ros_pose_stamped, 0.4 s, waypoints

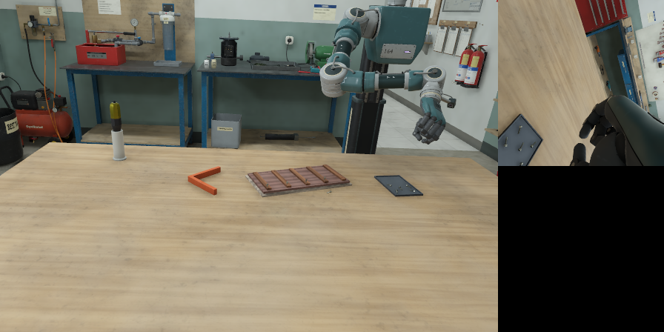R 573 -46 165, 11 -48 -87, 98 19 2, 1, tips 18 36 107, 18 59 108, 6 44 74, -10 41 66, -22 39 59. Base. Camera 1688 -604 527, -92 2 -38, 1 100 4
pose: {position: {x: 0.5731, y: -0.0459, z: 0.1645}, orientation: {x: 0.617, y: 0.744, z: -0.156, w: 0.203}}
gripper: {position: 0.0006}
thumb: {thumb_x: 0.0177, thumb_y: 0.0356, thumb_z: 0.1066}
index: {index_x: 0.0182, index_y: 0.0589, index_z: 0.1080}
middle: {middle_x: 0.0065, middle_y: 0.0436, middle_z: 0.0740}
ring: {ring_x: -0.0101, ring_y: 0.0406, ring_z: 0.0657}
little: {little_x: -0.0216, little_y: 0.0389, little_z: 0.0592}
base: {forward: 0.0000, left: 0.0000, turn_left: 0.000}

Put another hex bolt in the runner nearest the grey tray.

pose: {position: {x: 0.5715, y: -0.0564, z: 0.1321}, orientation: {x: 0.776, y: 0.610, z: -0.114, w: 0.109}}
gripper: {position: 0.0002}
thumb: {thumb_x: 0.0177, thumb_y: 0.0357, thumb_z: 0.1066}
index: {index_x: 0.0180, index_y: 0.0589, index_z: 0.1079}
middle: {middle_x: 0.0064, middle_y: 0.0437, middle_z: 0.0733}
ring: {ring_x: -0.0101, ring_y: 0.0407, ring_z: 0.0652}
little: {little_x: -0.0215, little_y: 0.0389, little_z: 0.0593}
base: {forward: 0.0001, left: -0.0006, turn_left: 0.000}
